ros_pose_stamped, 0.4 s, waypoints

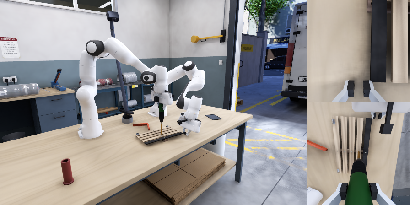R 481 -11 994, 0 0 -100, 99 -12 0, 37. L 577 136 786, -6 -39 -92, -99 14 0, 15. Camera 1359 -818 1316, -74 63 -23, 65 76 -3
right_pose: {position: {x: 0.4810, y: -0.0111, z: 0.9935}, orientation: {x: 0.748, y: 0.664, z: -0.002, w: 0.000}}
right_gripper: {position: 0.0366}
left_pose: {position: {x: 0.5770, y: 0.1363, z: 0.7861}, orientation: {x: 0.644, y: -0.738, z: 0.130, w: 0.152}}
left_gripper: {position: 0.0151}

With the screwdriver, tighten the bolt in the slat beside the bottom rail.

right_pose: {position: {x: 0.4798, y: -0.0122, z: 0.9915}, orientation: {x: 0.748, y: 0.663, z: -0.001, w: 0.001}}
right_gripper: {position: 0.0000}
